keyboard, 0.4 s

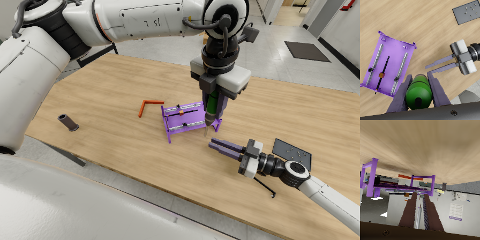R 137 456 262, -82 21 54, -55 -1 -83, 16. L 107 289 285, 16 98 14, 68 0 -73, 37. Base. Head 18 50. Camera 541, 0 76 65, 100 0 0

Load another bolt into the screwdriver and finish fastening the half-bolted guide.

R> d75 f2 s5 k7 l11 L> a50 r25 w23 q9 x37
